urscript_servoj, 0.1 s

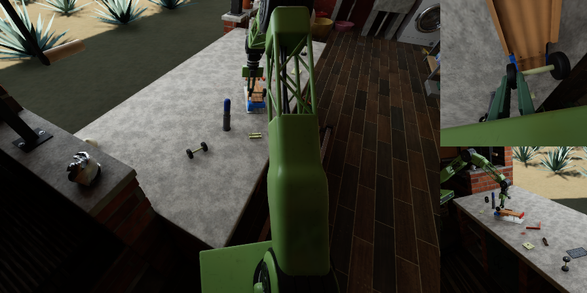R joints 8 51 76 0 64 1, 966 -122 121, -19 3 -98, -16 -99 0, 13. Torso joints 580. Base. Head -8 48. Camera 18 184 739, 66 -9 -74, -14 -99 0
servoj([0.1358, 0.8903, 1.3280, 0.0047, 1.1149, 0.0254])
rq_move(222)
set_torso([0.580])
set_base([0.000, 0.000, 0.0000])
set_head([-0.1381, 0.8383])

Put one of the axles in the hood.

servoj([0.1392, 0.8959, 1.3167, 0.0134, 1.1205, 0.0123])
rq_move(255)
set_base([0.000, 0.000, -0.0003])
set_head([-0.1363, 0.8384])
